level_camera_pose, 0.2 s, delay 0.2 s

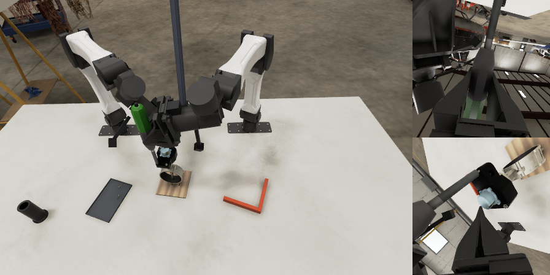R -148 498 417, 66 70 -26, -54 69 49, 0. L -164 412 368, -98 18 0, 0 0 -100, 30. Camera 717, -3 75 66, 100 3 0
R463624354566570474446569549000 L459603342402518500500500400030

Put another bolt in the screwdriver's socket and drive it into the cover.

L459604342402518500500501400020
